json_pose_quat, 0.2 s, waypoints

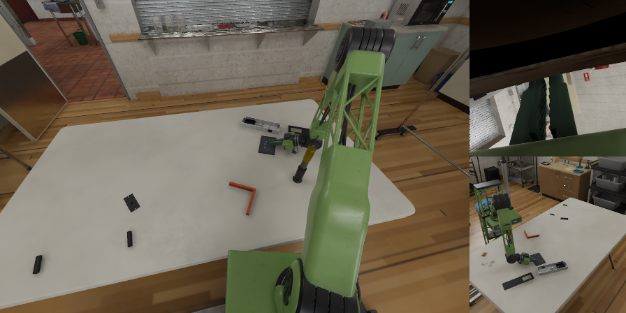R 803 9 11, 29 86 -41, -95 32 0, 6. Base. Head 2 48. Camera 18 197 747, 67 2 -74, 3 -100 0
{"arm": {"position": [0.803, 0.009, 0.011], "rotation": [0.442, -0.491, 0.682, 0.315], "gripper": 0.006}, "base": [0.000, 0.000, 0.000], "head": [0.034, 0.836]}

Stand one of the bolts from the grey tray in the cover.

{"arm": {"position": [0.804, 0.009, 0.008], "rotation": [0.440, -0.492, 0.684, 0.312], "gripper": 0.000}}
